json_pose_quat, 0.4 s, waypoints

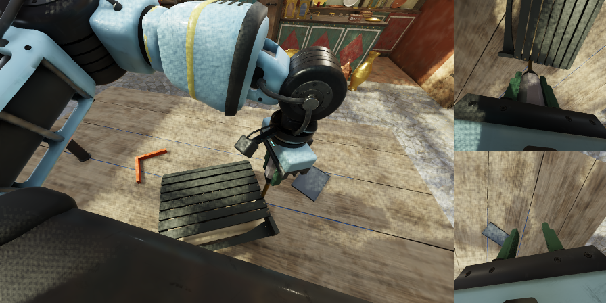R 432 -441 257, -1 0 -100, -89 -46 1, 46. L 398 -32 243, 0 0 -100, 89 46 0, 34. Base. Head 15 50. Camera 189 20 544, 62 17 -77, 26 -97 0
{"right": {"position": [0.432, -0.441, 0.257], "rotation": [0.003, 0.856, -0.517, -0.004], "gripper": 0.046}, "left": {"position": [0.398, -0.032, 0.243], "rotation": [0.002, 0.520, 0.854, 0.000], "gripper": 0.034}, "base": [0.000, 0.000, 0.000], "head": [0.261, 0.874]}

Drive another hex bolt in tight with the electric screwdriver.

{"left": {"position": [0.408, -0.029, 0.243], "gripper": 0.000}, "head": [0.259, 0.874]}
